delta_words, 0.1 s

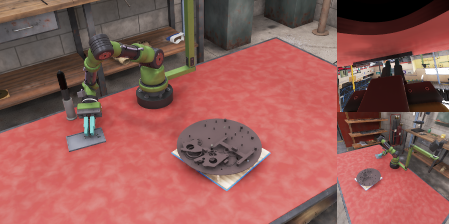R -373 891 1106, 5 47 -88, 100 0 6, 12. Camera 917, -4 59 81, 100 6 0

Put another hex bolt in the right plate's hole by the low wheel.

R down 3 tipaway 0
